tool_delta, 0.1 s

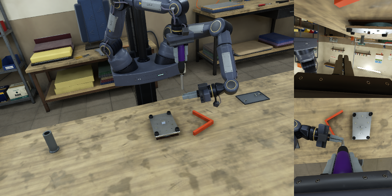R 114 366 957, 0 100 0, -97 0 -23, 32. L 122 568 958, -98 18 11, -11 1 -99, 3. Base. Camera 688, -6 50 86, 99 12 0

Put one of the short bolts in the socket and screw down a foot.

R499500503500500500468 L500500500500500500498 B500500500
